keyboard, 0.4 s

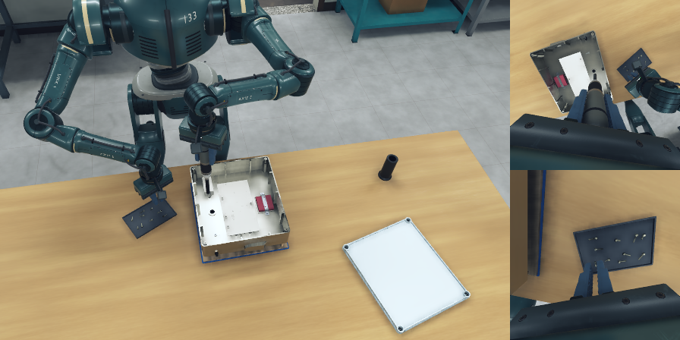R -265 1174 789, 0 100 0, -75 0 -66, 10. L -95 897 740, 1 100 -1, -95 1 31, 30. Base. Camera 1978, 3 79 62, 100 -4 0

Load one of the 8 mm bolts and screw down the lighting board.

R> d1 f3 L> x30
